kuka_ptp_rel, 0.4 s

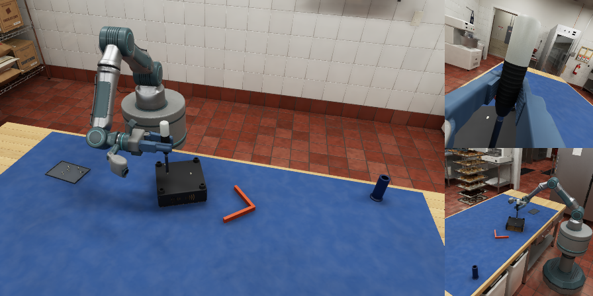R joints -8 45 94 92 88 41, 593 328 223, -10 100 -1, 100 10 0, 26. Torso joints 56. Base. Camera 1429 695 884, -79 -17 -59, -23 97 3

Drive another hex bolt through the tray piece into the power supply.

PTP_REL {A1 -0.08, A2 0.21, A3 -0.03, A4 0.07, A5 -0.05, A6 -0.19}
GRIP(0.0)
